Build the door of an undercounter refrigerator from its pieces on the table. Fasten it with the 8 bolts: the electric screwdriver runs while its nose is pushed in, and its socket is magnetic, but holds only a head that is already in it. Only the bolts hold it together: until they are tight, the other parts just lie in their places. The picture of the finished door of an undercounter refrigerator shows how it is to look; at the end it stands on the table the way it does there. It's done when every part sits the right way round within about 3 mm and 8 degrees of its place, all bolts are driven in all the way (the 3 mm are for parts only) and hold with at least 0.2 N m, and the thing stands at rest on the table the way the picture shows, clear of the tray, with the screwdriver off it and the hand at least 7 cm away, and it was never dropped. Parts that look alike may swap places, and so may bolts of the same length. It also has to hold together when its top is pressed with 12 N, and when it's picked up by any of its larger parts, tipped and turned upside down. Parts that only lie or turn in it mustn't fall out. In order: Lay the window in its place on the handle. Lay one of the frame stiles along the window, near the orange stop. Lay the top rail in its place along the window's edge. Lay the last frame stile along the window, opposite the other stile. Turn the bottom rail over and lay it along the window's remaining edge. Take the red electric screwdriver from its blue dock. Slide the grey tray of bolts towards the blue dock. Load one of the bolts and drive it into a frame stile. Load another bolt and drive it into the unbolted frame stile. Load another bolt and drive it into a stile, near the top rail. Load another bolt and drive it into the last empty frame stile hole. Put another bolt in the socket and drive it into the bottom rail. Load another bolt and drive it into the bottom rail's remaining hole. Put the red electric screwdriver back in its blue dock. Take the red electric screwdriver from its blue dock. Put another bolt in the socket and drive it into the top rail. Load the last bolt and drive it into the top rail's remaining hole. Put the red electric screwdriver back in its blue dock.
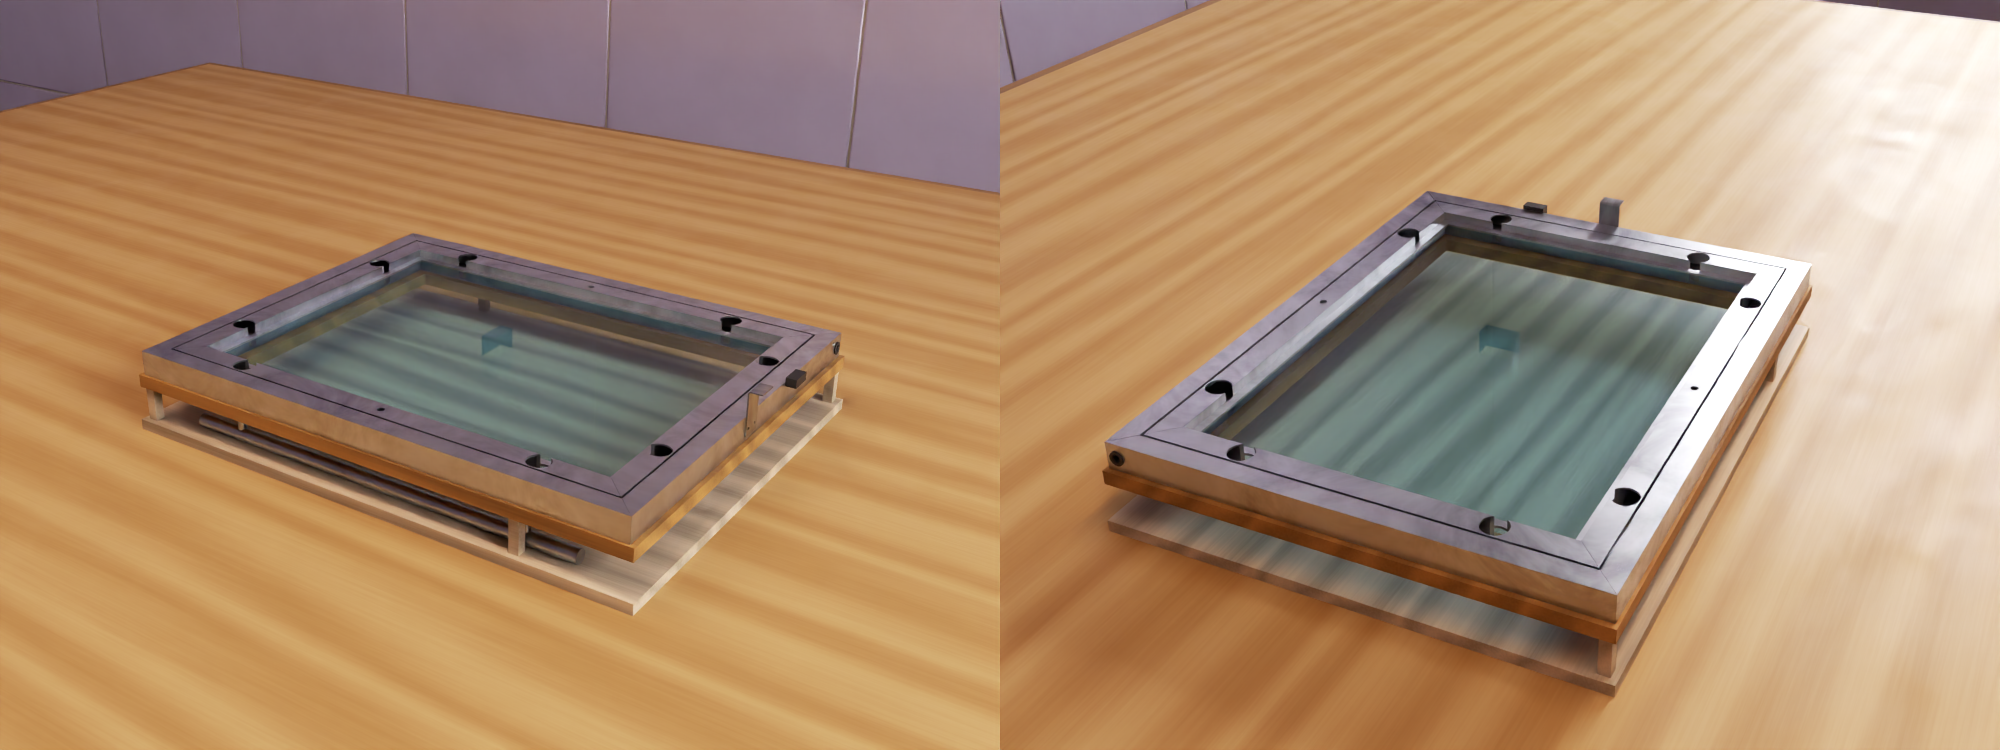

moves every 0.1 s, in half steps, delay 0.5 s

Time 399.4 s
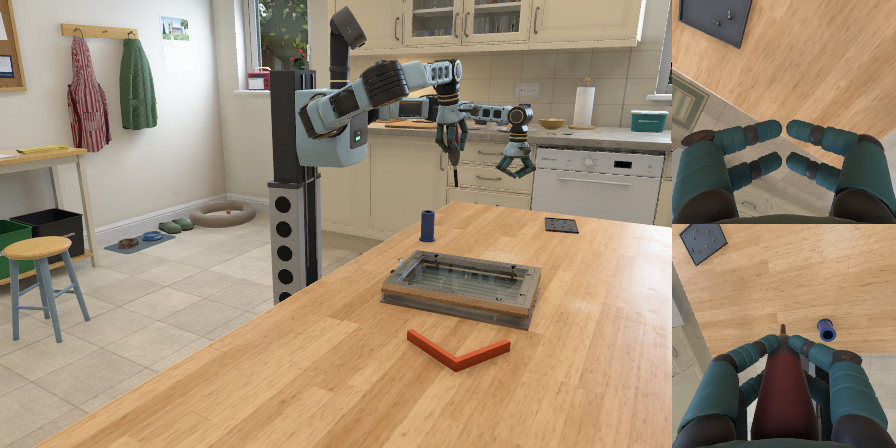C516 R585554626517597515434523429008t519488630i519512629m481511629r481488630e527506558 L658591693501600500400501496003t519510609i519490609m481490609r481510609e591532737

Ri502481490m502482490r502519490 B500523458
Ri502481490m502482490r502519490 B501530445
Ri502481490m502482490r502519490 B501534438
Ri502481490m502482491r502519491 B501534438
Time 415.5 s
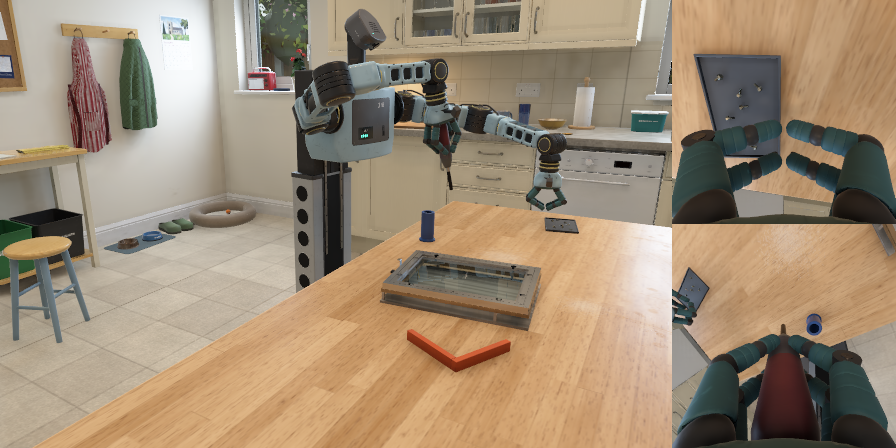C516 R577554619522597508412523458007t519489629i519512629m481511629r481488629e498506577 L670610657501600500406501533003t519510609i519490609m481490609r481510609e625541719

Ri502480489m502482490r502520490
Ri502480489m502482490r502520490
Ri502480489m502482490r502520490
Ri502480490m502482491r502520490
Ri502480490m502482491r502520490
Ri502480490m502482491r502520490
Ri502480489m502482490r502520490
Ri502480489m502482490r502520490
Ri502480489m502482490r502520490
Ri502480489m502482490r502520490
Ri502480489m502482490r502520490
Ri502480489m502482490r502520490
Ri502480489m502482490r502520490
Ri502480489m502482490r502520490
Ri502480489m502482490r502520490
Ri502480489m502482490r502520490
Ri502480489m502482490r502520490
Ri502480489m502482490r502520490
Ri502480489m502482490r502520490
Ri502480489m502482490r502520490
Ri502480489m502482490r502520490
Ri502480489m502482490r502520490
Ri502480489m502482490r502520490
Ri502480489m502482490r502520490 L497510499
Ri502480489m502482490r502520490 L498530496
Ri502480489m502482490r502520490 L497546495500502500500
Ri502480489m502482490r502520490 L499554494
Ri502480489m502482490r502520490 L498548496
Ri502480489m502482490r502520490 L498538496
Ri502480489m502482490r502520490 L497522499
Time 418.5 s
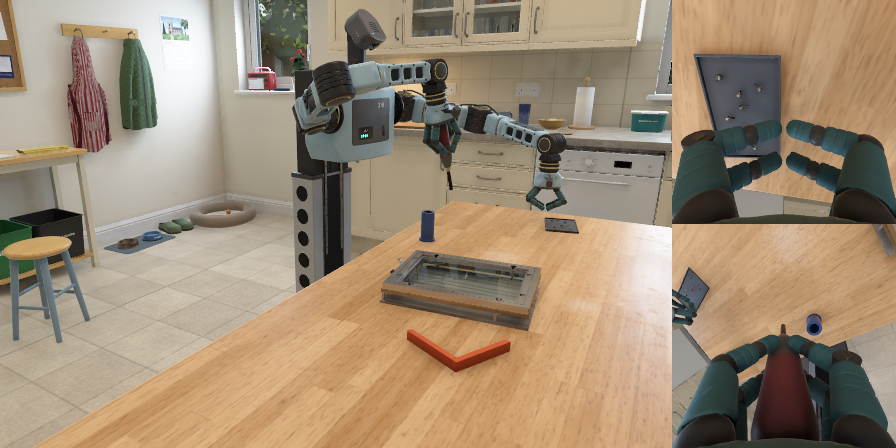C516 R577554619522597508412523458008t519488629i519512629m481511629r481488629e498506577 L670611657501600500406501533003t519510609i519490609m481490609r481510609e625541718

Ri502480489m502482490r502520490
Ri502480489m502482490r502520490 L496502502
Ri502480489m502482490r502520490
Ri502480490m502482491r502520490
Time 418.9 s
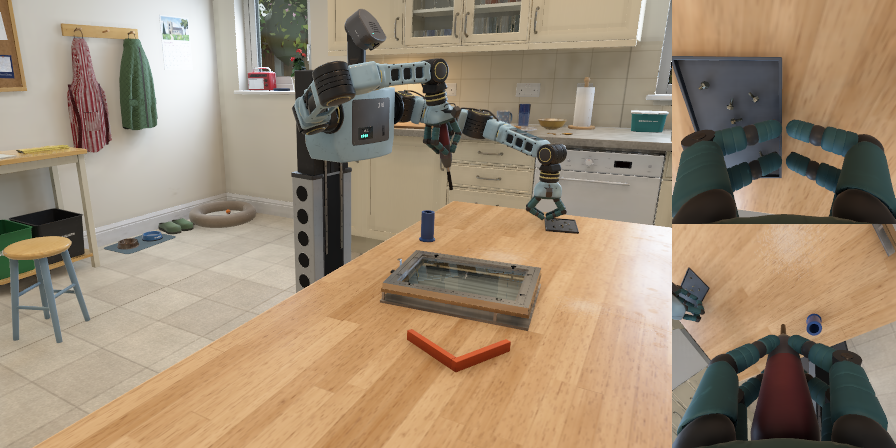C516 R577554619522597508412523458008t519488629i519512629m481511629r481488629e498506577 L670619656500600500406500533003t519510609i519490609m481490609r481510609e624545714

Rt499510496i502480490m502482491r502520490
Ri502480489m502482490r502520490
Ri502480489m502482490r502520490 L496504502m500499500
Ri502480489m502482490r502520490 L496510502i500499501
